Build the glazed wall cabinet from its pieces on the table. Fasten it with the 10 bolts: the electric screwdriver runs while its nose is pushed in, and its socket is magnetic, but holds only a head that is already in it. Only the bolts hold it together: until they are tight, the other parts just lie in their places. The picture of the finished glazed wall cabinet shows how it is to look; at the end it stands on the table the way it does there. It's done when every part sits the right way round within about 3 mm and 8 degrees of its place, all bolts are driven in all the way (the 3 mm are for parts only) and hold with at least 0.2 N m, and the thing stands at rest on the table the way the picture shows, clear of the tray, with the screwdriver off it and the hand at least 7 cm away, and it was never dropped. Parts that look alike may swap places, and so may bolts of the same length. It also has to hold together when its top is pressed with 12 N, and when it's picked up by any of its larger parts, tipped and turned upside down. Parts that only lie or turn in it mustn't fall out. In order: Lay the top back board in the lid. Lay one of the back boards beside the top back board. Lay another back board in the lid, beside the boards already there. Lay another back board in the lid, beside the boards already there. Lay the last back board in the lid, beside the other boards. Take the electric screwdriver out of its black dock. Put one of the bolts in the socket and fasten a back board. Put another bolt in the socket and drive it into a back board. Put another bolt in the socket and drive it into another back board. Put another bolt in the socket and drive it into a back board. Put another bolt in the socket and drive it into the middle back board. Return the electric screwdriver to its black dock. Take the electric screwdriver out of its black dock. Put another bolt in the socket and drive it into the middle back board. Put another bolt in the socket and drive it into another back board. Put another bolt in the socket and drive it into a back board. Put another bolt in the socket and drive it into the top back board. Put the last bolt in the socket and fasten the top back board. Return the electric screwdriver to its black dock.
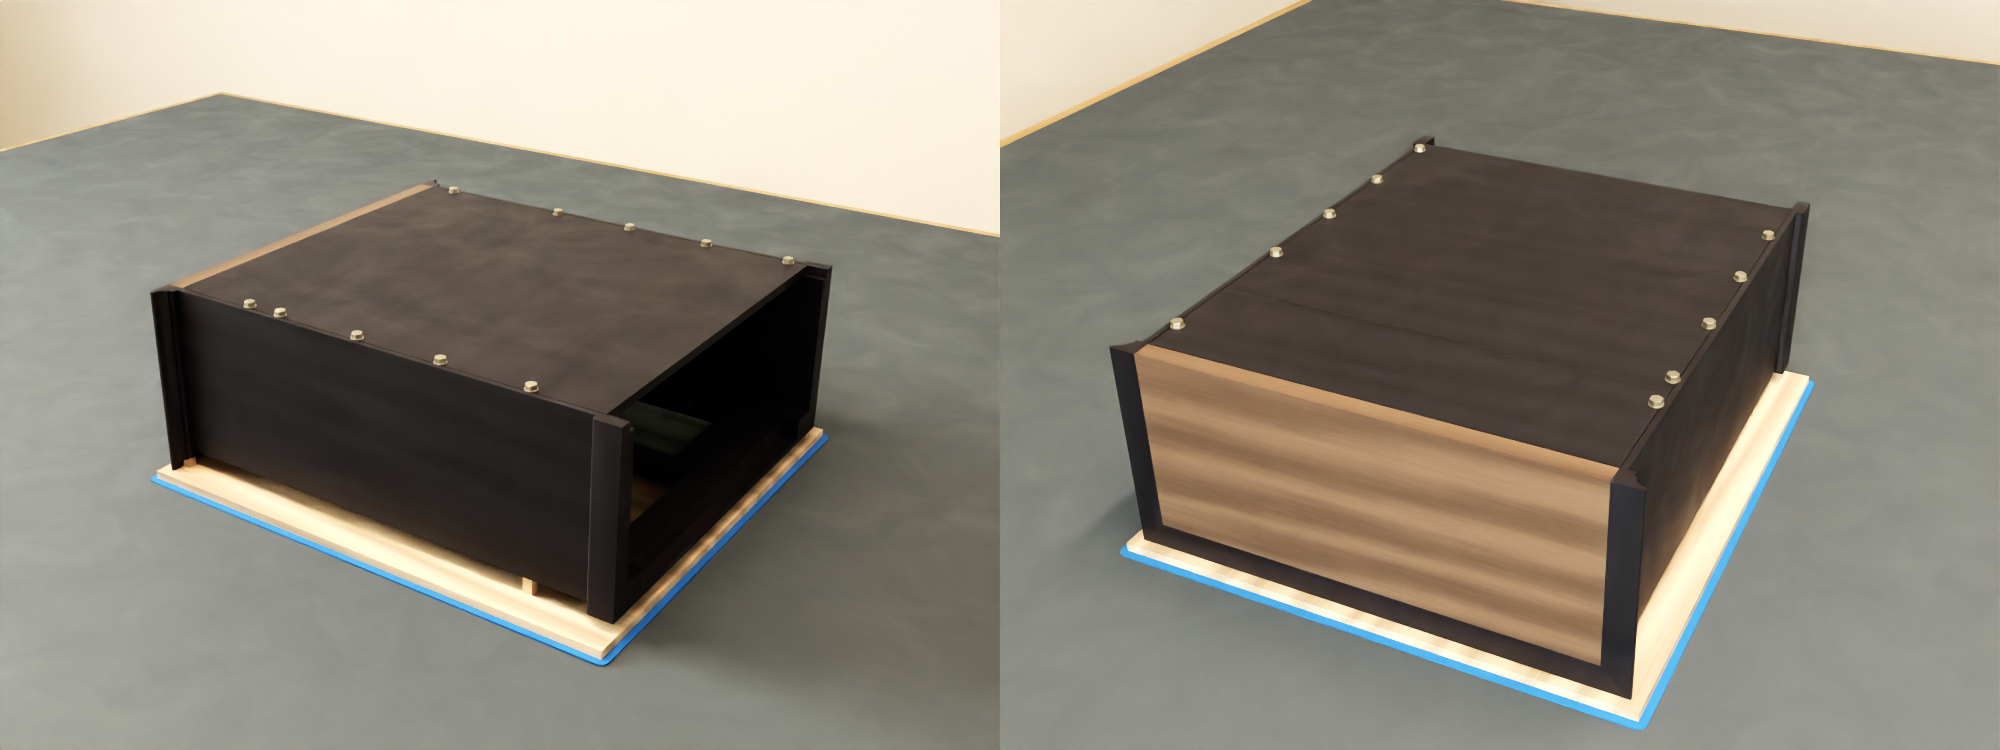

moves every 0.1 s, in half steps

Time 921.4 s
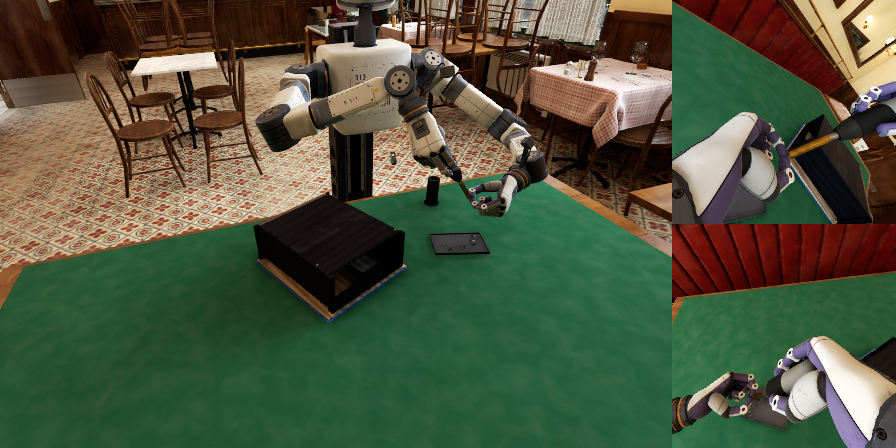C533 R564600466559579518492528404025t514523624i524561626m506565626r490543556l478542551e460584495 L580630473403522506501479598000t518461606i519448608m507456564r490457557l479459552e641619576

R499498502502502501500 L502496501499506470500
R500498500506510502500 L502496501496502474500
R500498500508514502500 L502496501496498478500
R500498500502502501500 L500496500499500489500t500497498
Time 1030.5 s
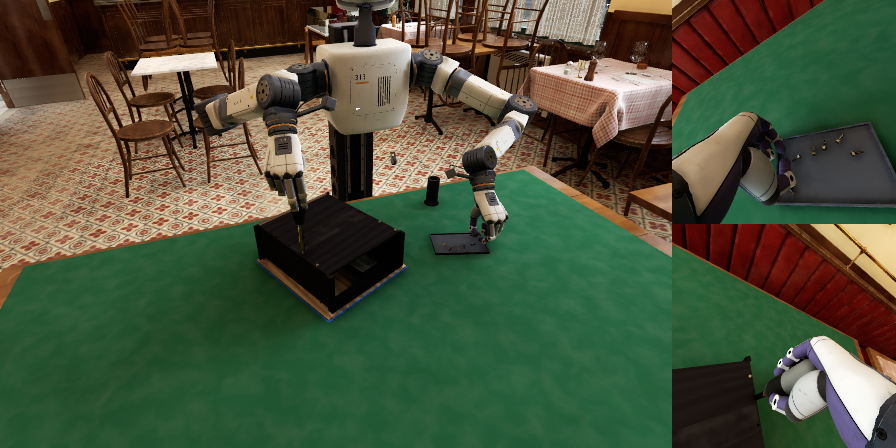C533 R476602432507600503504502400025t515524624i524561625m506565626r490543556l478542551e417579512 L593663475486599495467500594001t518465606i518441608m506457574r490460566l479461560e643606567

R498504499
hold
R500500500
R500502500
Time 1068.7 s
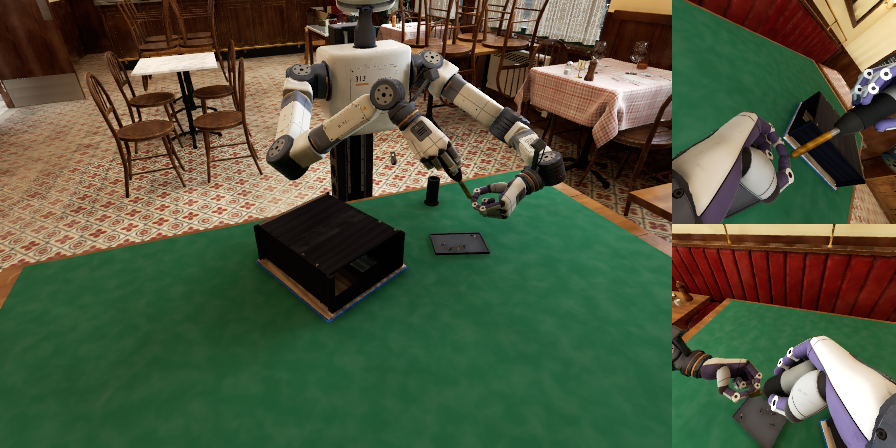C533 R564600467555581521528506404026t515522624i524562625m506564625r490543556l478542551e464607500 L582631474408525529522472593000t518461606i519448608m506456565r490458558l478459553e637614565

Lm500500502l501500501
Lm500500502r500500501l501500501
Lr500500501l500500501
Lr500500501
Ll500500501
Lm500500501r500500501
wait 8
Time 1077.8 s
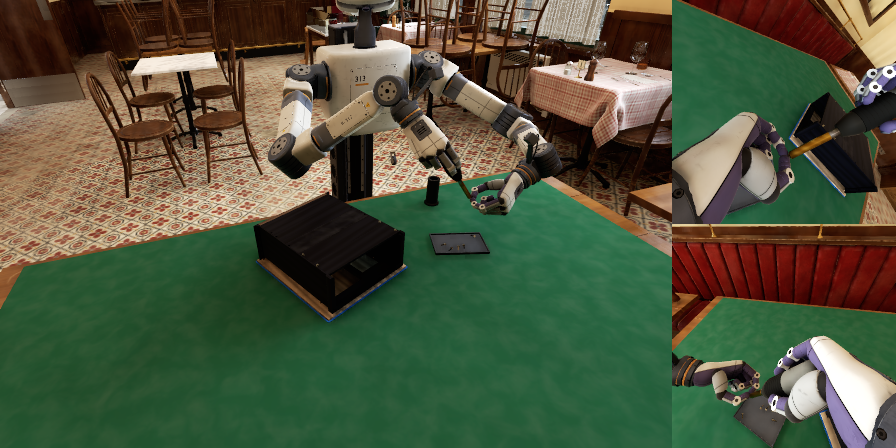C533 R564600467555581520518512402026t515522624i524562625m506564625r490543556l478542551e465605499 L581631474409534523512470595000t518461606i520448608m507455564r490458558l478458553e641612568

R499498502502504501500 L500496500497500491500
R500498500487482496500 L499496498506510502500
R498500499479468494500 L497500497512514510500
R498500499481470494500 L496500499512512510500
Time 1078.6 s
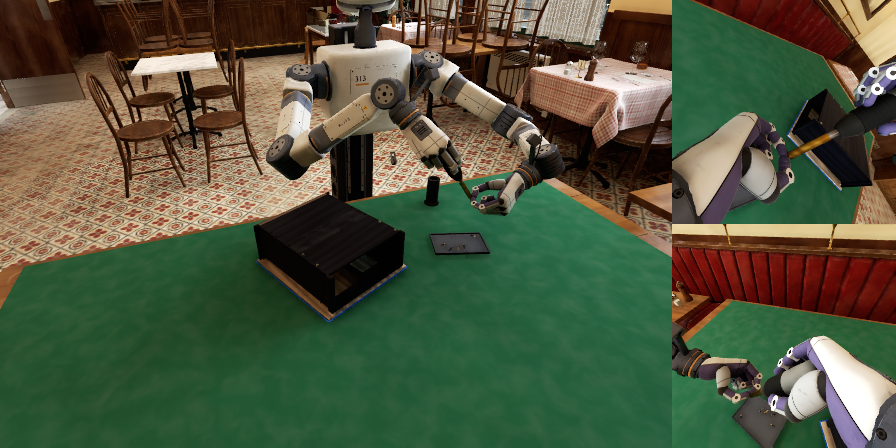C533 R564600467555581520528504404026t516522624i524562625m506564625r490543556l478542551e463607500 L581630474409530527517467593000t518461606i520448608m507455564r490458558l478458553e639612565

hold
hold
hold
R501498502
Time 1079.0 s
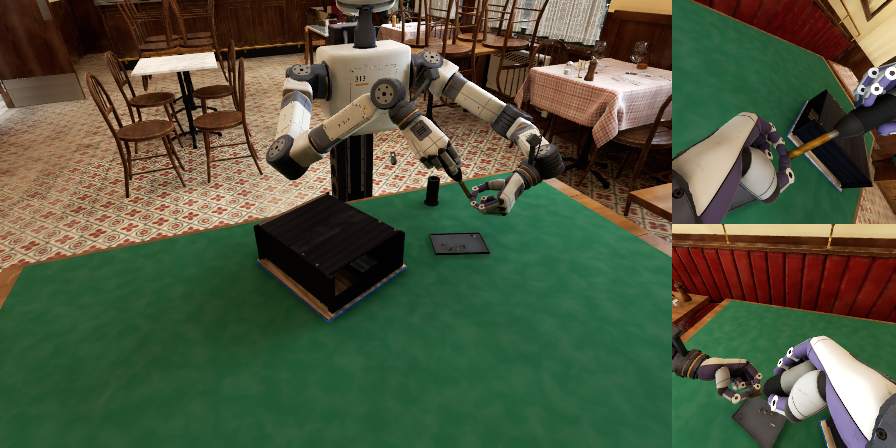C533 R564600467555581520527505404026t516522624i524562625m506564625r490543556l478542551e464607500 L581630474409530527517467593000t518461606i520448608m507455564r490458558l478458553e639612566

hold
hold
Lt501497499
L501502502t501498499i500503498m500501501l501501500
Rt502523494 L503504503m500501502r500500501l501501501
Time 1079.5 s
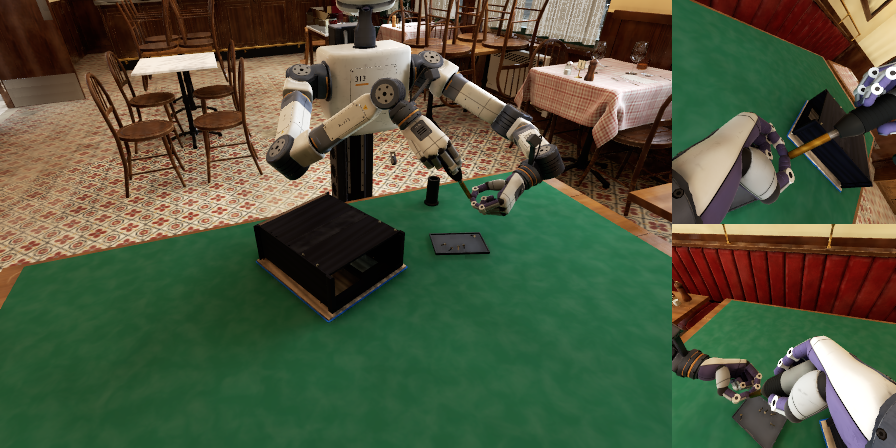C533 R564600467555581520527505404026t516522624i524562625m506564625r490543556l478542551e464607500 L581630474409530527517467593000t518461606i519449608m507456565r490458558l478459553e639612566

L506508502i500502498r500501501
L504508501m500500502r500501502l500500501
Lt499498500m500500502l500500501
hold
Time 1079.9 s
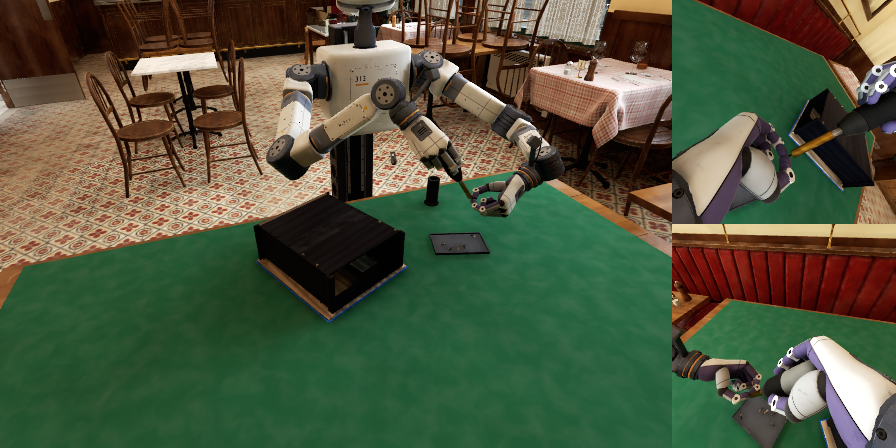C533 R564600467555581520527505404026t516522624i524562625m506564625r490543556l478542551e464607500 L582631474409530527517467593000t519461606i519448608m507456567r490459560l478459554e639612566

Li500502499r500500501l500500501
Lm500500501
hold
hold
Ll501501501
Lm500500501r500500501
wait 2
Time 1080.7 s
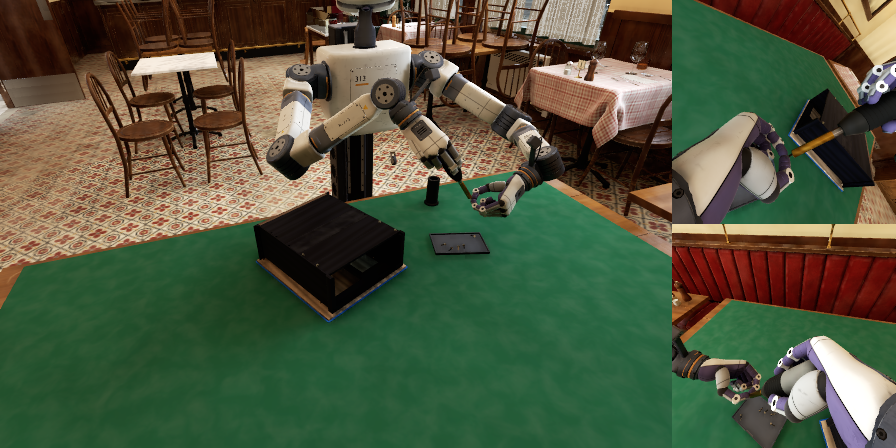C533 R564600467555581520527505404026t515522624i524562625m506564625r490543556l478542551e464607500 L582631474409530527517467593000t518461606i519448608m507456569r490459561l479460556e639612566

hold
hold
hold
hold
Lt500498499
hold
hold
hold
hold
hold
hold
hold
hold
hold
hold
hold
hold
hold
hold
hold
hold
hold
hold
hold
hold
hold
hold
hold
Lt500498498
hold
Li500502499
hold
hold
hold
hold
Ri498489496
Lt501498499
hold
hold
hold
hold
Lt500498499
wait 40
Rt503523493
hold
hold
hold
hold
hold
hold
hold
hold
hold
hold
hold
hold
hold
hold
Re490488497
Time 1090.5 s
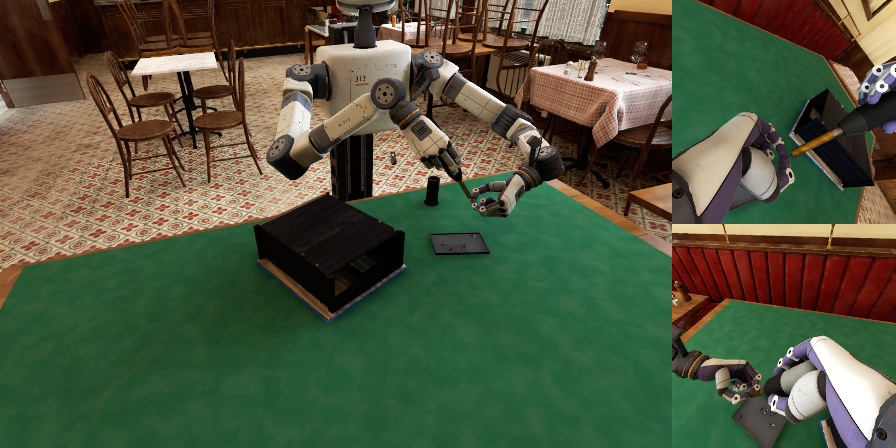C533 R564600467555581520527505404026t516522624i524562625m506564625r490543556l478542551e464607500 L582631474409530527517467593000t518461606i519448608m507456569r490459561l479460556e639612566

Re476464490
Re462444486
Re460434488 Lt500498499e504494499
Re463432491
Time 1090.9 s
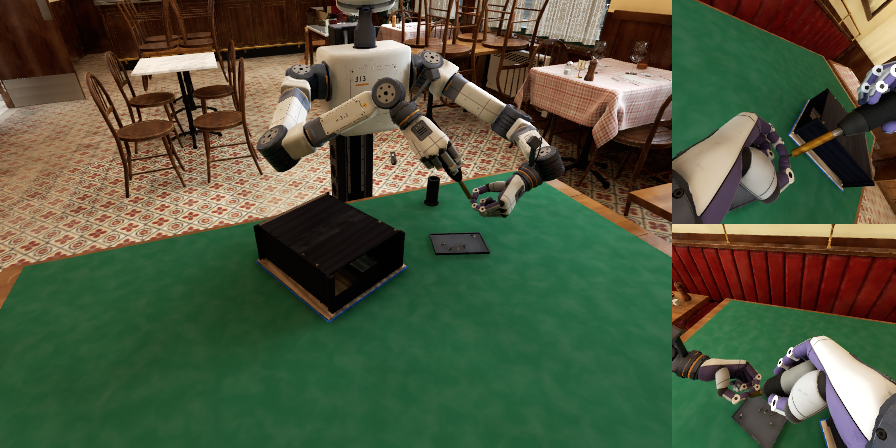C533 R564600467555581520527505404026t516522624i524562625m506564625r490543556l478542551e458597498 L582632474409530527517467593000t518461606i519448608m507456569r490459561l479460556e639612566

Re467430492
Rt502523494e470428495
Re475428499
Re481428500 Le500496500
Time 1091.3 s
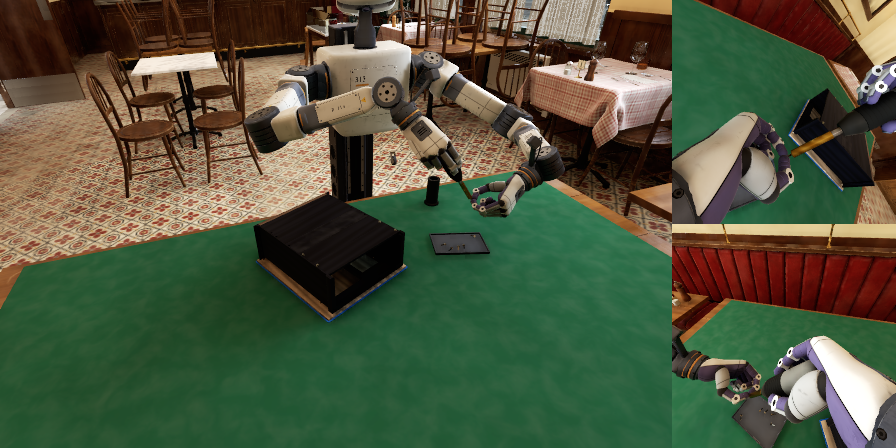C533 R564600467555581520527505404026t516522624i524562625m506564625r490543556l478542551e452583497 L582631474409530527517467593000t518461606i519448608m507456569r490459561l479460556e640611566

Re487444502
Le502508501
hold
hold
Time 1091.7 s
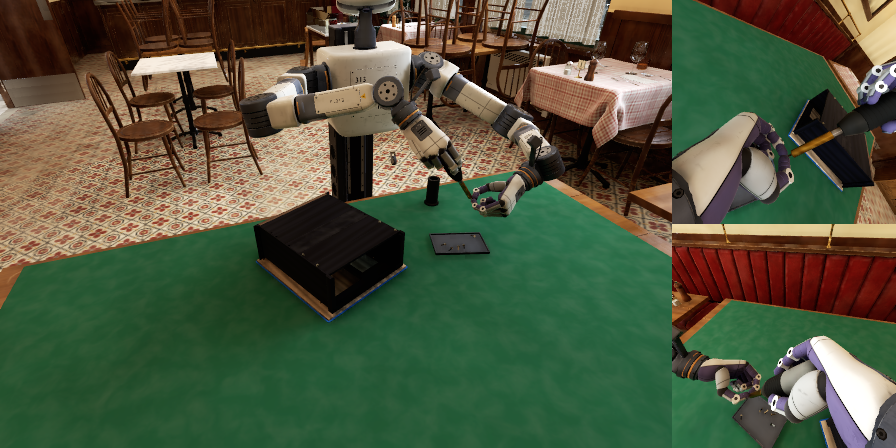C533 R564600467555581520527505404026t516522624i524562625m506564625r490543556l478542551e450575497 L582631474409530527517468593000t518461606i519448608m507456569r490459561l479460556e640611566

hold
hold
hold
hold
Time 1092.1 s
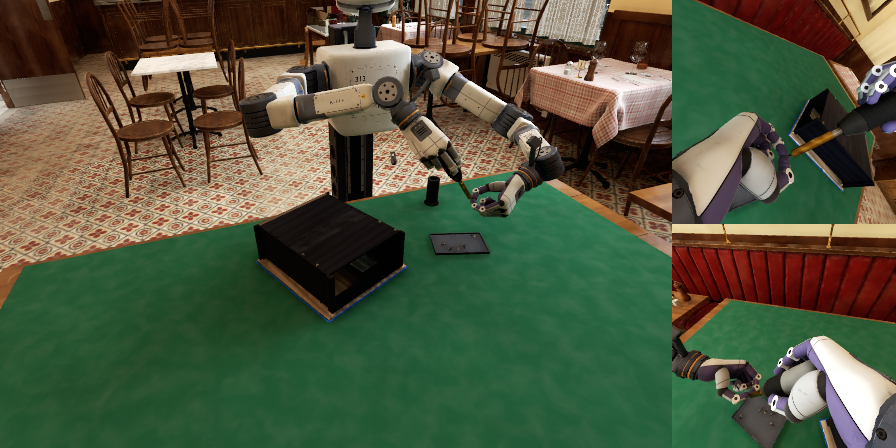C533 R564600467555581520527505404026t516522624i524562625m506564625r490543556l478542551e450576497 L582631474409530527517467593000t518461606i519448608m507456569r490459561l479460556e640612566

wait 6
Lt500499499i500501499
Lt500499500i500501500
Lt500501500i500499500
Lt500504500i500496500
Lt500506500i499493500
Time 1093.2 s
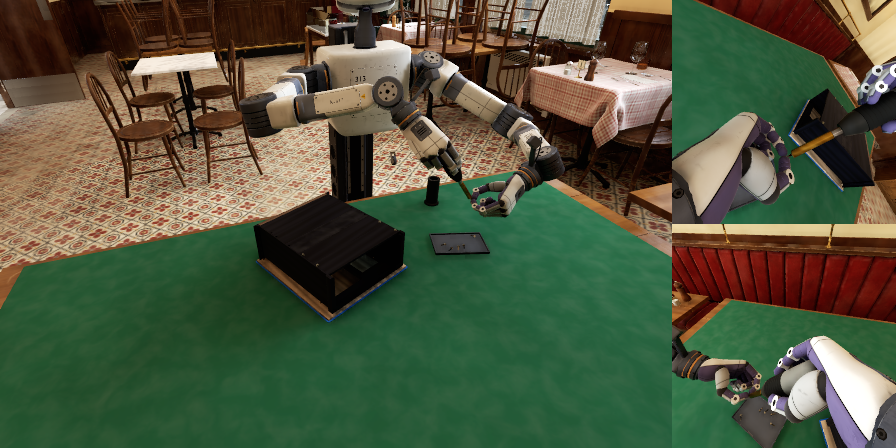C533 R564600467555581520527505404026t516522624i524562625m506564625r490543556l478542551e450576497 L582631474409530527517467593000t518463606i519446608m507456569r490459561l479460556e640612566

Lt500506500i499491500m500500502r500500502l500500502
Lm500501503
Lm500501503r500500502
R498496499 L502504501499500498500m499500503r500500502l500500502
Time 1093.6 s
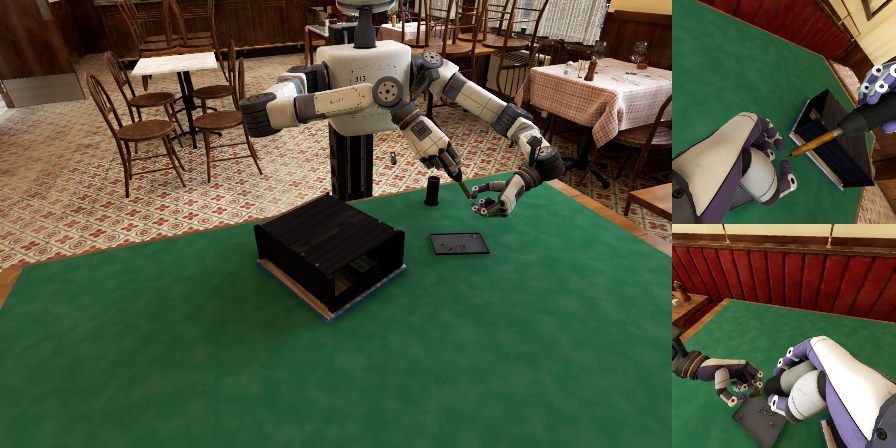C533 R564600467555581520527505404026t516522624i524562625m506564625r490543556l478542551e450576497 L582631474409530527517467593005t518468606i518438608m507457572r490459564l479460558e640612566

R494490498 L508514502497502495500
R488484498 L514524502496506493500m500499502
R482478499499500504500 L511526499492514485500r500501501
R475478501498502508500 L502522494488518478500
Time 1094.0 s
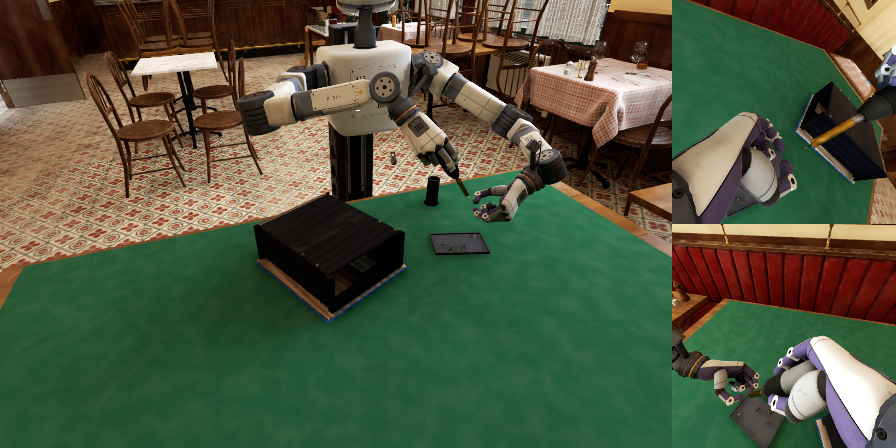C533 R562597466554582519527505404026t516522624i524562625m506564625r490543556l478542551e449575497 L584636474413538531520470593006t518468606i518438608m507456574r490459565l479460559e639612565

R468478503497504510500 L496518493485522473500r500501501
R460480507496506513500 L496516493483522472500
R451480510495506517500 L497516495482522471500
R447484511496506520500 L497518497481522473500
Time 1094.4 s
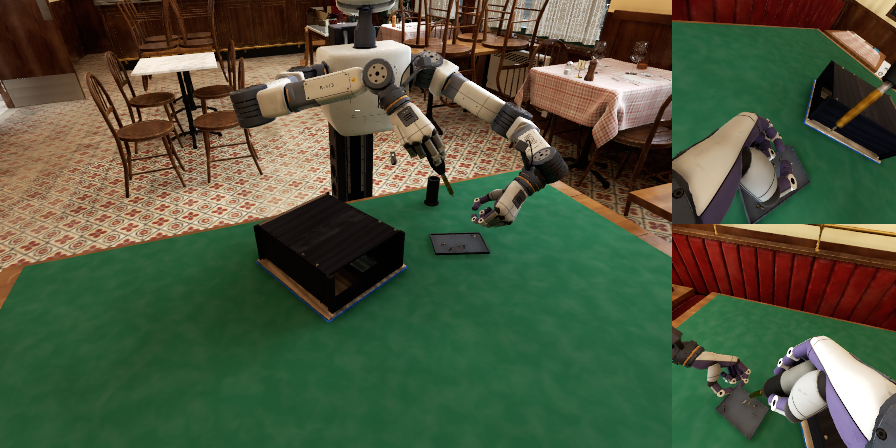C533 R553594468546588515522504403026t516522624i524562625m506564625r490543556l478542551e445570498 L584641473428558538529476593006t518468606i518438608m507456574r490460566l479460559e636609559

R442490512495506522500 L496520499481522473500
R443494510495508522500 L497520497478522475500
R441496509495508522500 L497520497478522477500
R441498509495506522500i498490497 L496518499477522478500
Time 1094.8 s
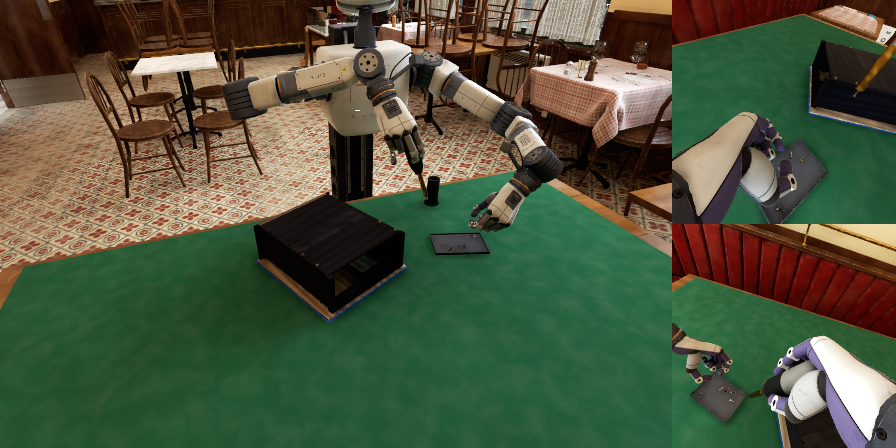C533 R541593469533594509517504401026t516522624i524562625m506564625r490543556l478542551e440566501 L584645472445574538540483590006t518468606i518438608m507456574r490460566l479460559e634607557

R441500509495506522500 L496518499475522478500
R443500510497508522500 L497520497475522478500
R443500510497508522500 L499518498475522480500e502494501
R443500508497506522500 L498518499474522482500
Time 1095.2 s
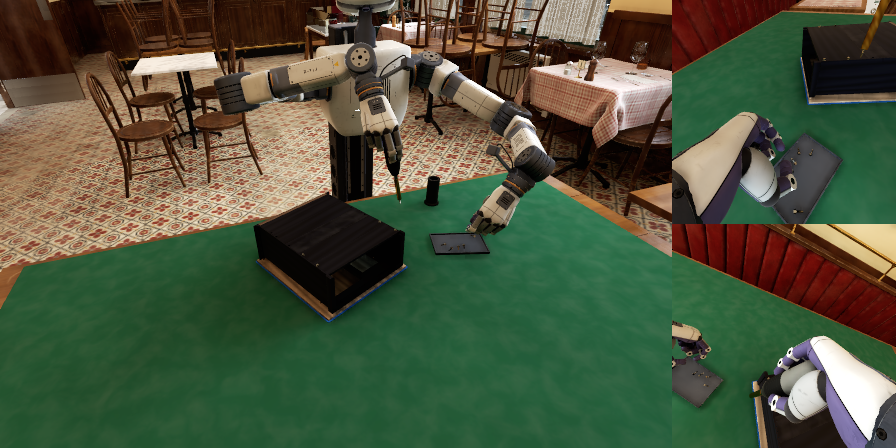C533 R528594471519598506511504401026t516522624i524562626m506564625r490543556l478542551e435564503 L584650472462587531552492585006t518468606i518438608m507456574r490460566l479460559e634607556

R443500508498506520500e477482514 L498520499472522483500
R445502508498508520500 L496522499471522485500
R449502510498506520500 L496522499471520487500
R455504509499506518500 L496522501471520487500
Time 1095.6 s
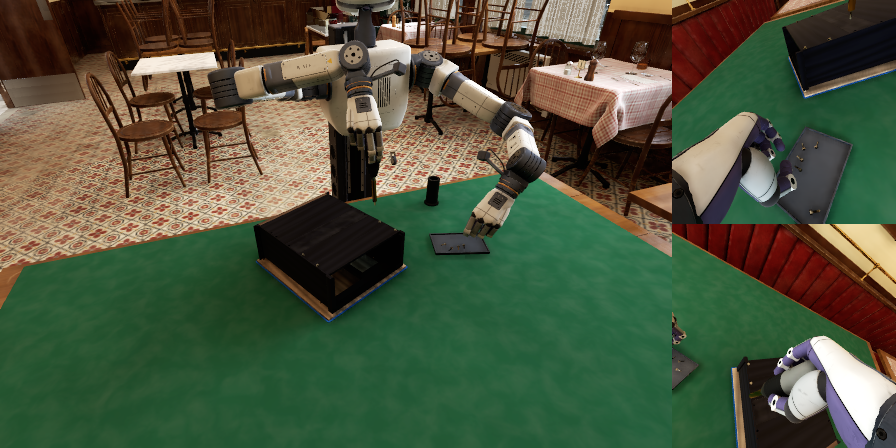C533 R517595472506600503506503400026t516522624i524562626m506564625r490543556l478542551e431561505 L584654471475595518564502577006t518468606i518438608m507456574r490460566l479460559e635608558

R464508508498504512500 L498526501471522487500
R475514505500504508500 L499528502474520490500
R487516502 L499536502483512495500
R496516499 L500538500492506498500
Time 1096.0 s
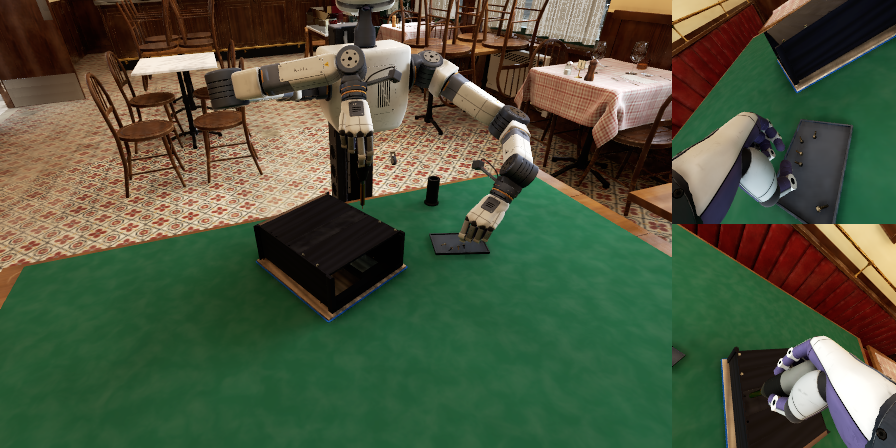C533 R512598473501600503504503400026t516522624i524562626m506564625r490543556l478542551e429562507 L584661471483598505572509569006t518468606i518438608m507456574r490460566l479460559e635612561

L500524500
hold
R499498502 L499500502
hold
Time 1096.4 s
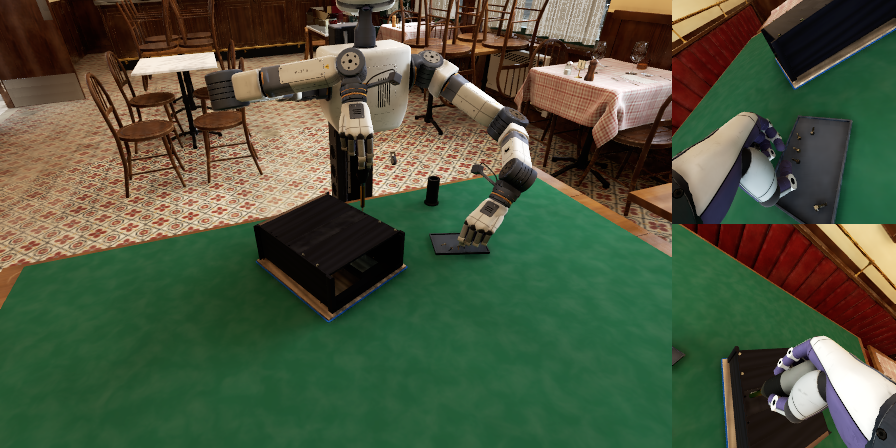C533 R512599473501600503504503400026t516522624i524562626m506564625r490543556l478542551e429562506 L584663471483598505573509568006t518468606i518438608m507456574r490460566l479460559e634613561

L500500500
hold
Rt501523494
hold
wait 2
